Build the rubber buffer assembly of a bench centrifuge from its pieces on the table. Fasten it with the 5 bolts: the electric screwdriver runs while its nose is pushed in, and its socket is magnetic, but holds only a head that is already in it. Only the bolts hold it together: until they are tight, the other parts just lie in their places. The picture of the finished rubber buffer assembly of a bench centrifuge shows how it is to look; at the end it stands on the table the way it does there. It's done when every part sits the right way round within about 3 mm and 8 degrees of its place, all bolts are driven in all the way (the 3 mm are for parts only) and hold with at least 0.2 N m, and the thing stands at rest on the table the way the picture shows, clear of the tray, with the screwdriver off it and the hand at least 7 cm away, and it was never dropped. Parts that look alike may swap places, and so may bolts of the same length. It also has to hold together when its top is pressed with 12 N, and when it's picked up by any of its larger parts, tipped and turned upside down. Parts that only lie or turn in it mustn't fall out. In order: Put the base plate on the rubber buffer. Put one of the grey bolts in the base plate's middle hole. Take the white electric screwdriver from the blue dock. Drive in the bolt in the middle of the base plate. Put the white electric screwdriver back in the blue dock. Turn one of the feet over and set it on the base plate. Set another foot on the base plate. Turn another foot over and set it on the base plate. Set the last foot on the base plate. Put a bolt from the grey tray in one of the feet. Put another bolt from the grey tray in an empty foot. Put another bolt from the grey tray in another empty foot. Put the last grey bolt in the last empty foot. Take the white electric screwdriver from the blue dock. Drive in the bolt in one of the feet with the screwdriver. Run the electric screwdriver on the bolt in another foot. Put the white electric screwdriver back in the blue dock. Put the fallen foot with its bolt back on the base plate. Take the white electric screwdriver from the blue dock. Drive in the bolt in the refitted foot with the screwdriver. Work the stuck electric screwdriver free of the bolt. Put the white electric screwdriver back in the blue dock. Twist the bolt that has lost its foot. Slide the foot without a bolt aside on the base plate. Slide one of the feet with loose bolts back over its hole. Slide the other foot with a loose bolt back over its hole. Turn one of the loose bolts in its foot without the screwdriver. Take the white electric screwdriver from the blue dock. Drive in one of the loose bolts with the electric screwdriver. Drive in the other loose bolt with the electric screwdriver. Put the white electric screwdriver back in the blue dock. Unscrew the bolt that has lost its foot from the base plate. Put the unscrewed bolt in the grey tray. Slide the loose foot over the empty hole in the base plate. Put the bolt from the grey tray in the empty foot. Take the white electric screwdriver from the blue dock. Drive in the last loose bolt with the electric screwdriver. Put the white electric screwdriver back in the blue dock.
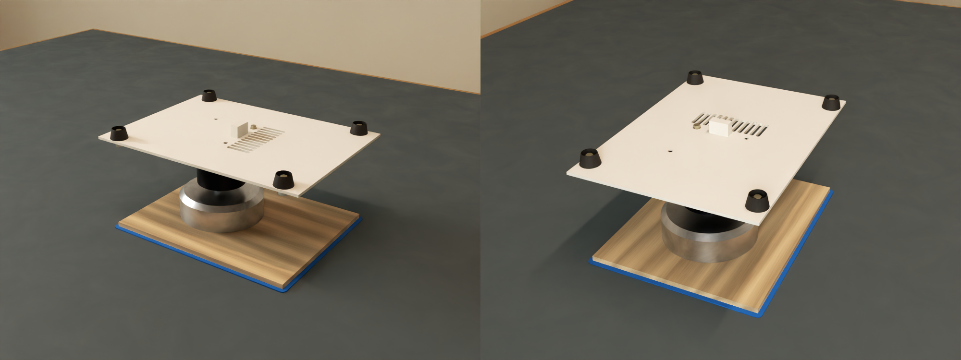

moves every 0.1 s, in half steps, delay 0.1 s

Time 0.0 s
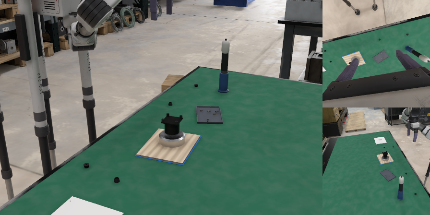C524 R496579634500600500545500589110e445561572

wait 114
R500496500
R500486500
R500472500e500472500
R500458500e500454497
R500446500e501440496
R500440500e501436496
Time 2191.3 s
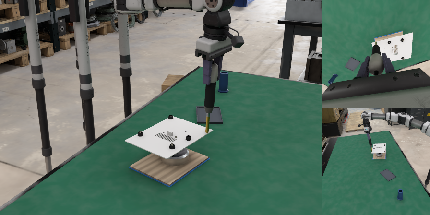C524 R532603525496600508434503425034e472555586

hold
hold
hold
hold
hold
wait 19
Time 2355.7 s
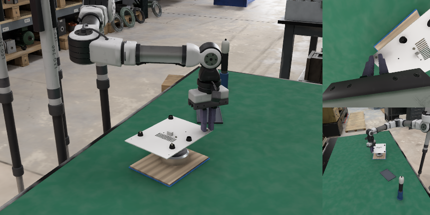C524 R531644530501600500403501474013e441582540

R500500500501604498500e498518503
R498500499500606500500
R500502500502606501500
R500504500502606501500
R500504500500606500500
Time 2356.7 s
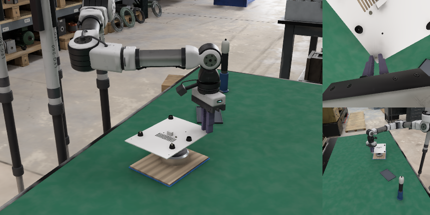C524 R531645530501600500451501587013e441587541

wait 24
R500500500500500500486
hold
hold
hold
hold
hold
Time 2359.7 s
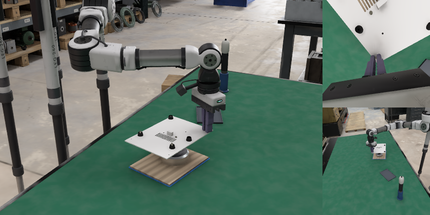C524 R531645530501600500450501587006e441587540

hold
hold
hold
hold
hold
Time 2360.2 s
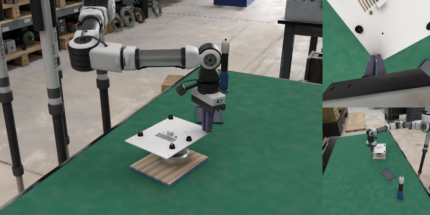C524 R531645530501600500450501587006e441587541

hold
hold
hold
R500500500500498500500
R500500500500484500500
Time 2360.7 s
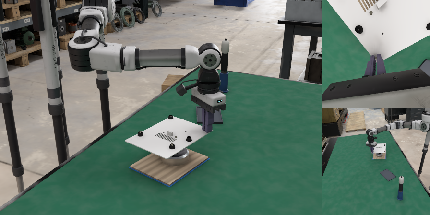C524 R531645530501600500450501587006e441587540

R500500500500468500500
R500500500500504500500
hold
hold
hold
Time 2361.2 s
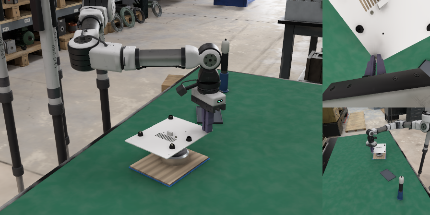C524 R531645530501600500449501586006e441586540

hold
hold
hold
hold
hold
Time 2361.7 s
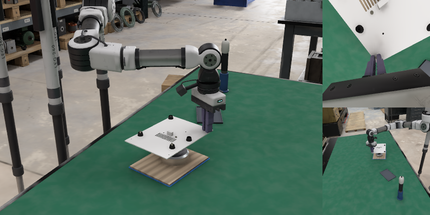C524 R531645530501600499449501586006e441586540

hold
hold
hold
hold
hold
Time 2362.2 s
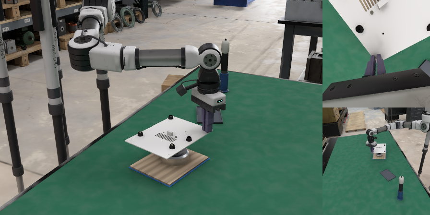C524 R531645530501600500449501586006e441586540

hold
hold
hold
hold
hold
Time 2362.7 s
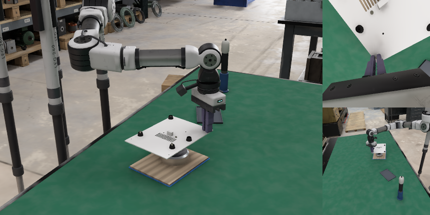C524 R531645530501600500449501586006e441586540

hold
hold
hold
hold
hold
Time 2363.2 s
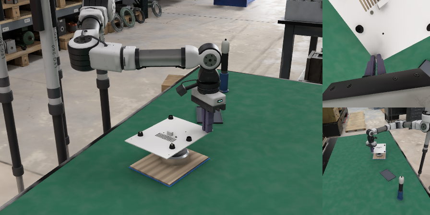C524 R531645530501600500449501586006e441586540

hold
hold
hold
hold
hold
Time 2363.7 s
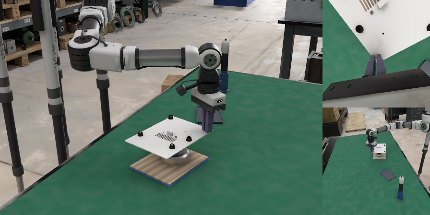C524 R531645530501600499449501586006e441586540

hold
hold
hold
hold
hold
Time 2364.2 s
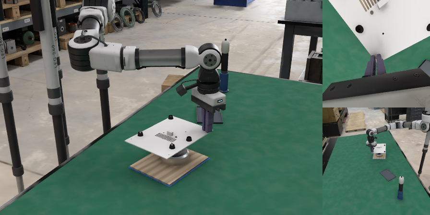C524 R531645530501600500449501586006e441586540

hold
hold
hold
hold
hold
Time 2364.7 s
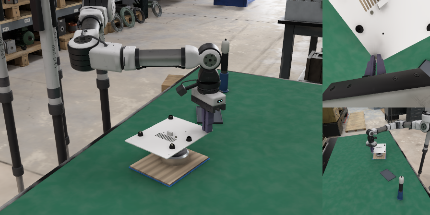C524 R531645530501600500449501586006e441586540

hold
hold
hold
hold
hold
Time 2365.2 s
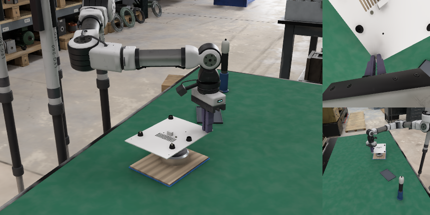C524 R531645530501600500449501586006e441586540

hold
hold
hold
hold
hold
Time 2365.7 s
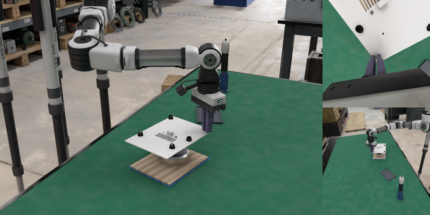C524 R531645530501600500449501586006e441586540

R500500500500492500500
R500500500500476500500
R500500500500464500500
R500500500500460500500
R500500500500458500500
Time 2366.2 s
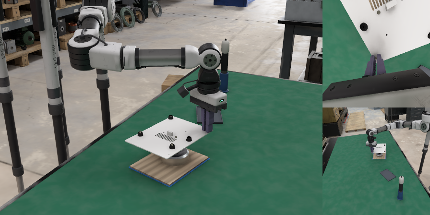C524 R531645530501600500433501574006e441586540

R500500500499458502500
R500500500499460502500
R500500500498460499500
R500502500498460499500
R500502500500460500500
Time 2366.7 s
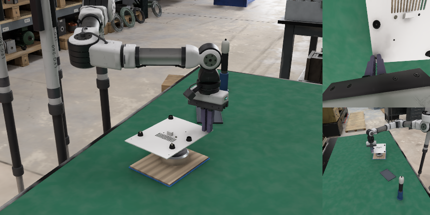C524 R531645530502600499411502546006e440584540

R500502500499460502500
R500502500500460500500
R500502500500460500500
R500500500500460500500
R500500500500468500500
